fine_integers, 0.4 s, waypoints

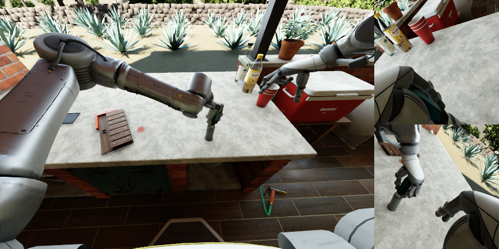R 539 -379 281, 0 0 -100, 64 77 0, 104, tips 9 -10 133, 26 112 135, 7 112 136, -11 43 71. L 556 -147 127, -7 3 -100, -66 75 7, 25, tips 15 -29 134, 26 -68 135, 7 -73 136, -11 -63 132. Base. Camera 135 -6 550, 69 -3 -72, -4 -100 0
53896,-37916,28054,-10749,-29493,11,10370,878,-983,13309,2579,11227,13494,707,11224,13566,-1108,4340,7107,55605,-14706,12667,10972,-28785,-787,2488,1510,-2944,13403,2585,-6839,13522,657,-7265,13590,-1138,-6306,13161,0,0,0

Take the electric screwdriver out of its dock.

53894,-37895,28063,-10751,-29496,25,10324,922,-979,13368,2599,11237,13455,705,11238,13565,-1109,4404,6935,55627,-14705,13259,10943,-28794,-727,1079,1771,-5675,12437,2327,-5264,12973,624,-6063,13185,-1140,-6298,13163,-7,-27,-1
